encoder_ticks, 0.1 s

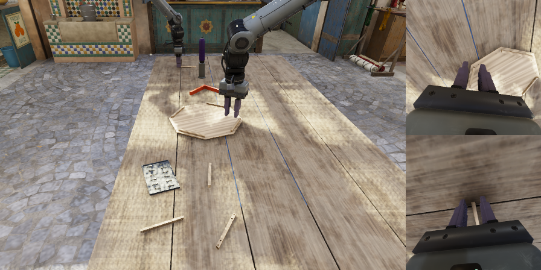R joints -37 71 -92 94 42 -18 -56, -211 -453 21, 0 0 -100, -75 -67 0, 32. L joints 77 61 -117 114 -57 -20 -29, 341 319 132, 0 0 -100, 23 -97 0, 26. Torso joints 542. Base. Camera 1108 771 595, -67 -51 -54, -61 79 1
1627,2858,996,3118,2527,1843,1408,32,2927,2745,722,3344,1402,1818,1717,26,542,0,0,2048

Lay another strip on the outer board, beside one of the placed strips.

1630,2849,999,3108,2519,1844,1411,32,2927,2744,722,3344,1402,1818,1718,26,542,0,0,2048
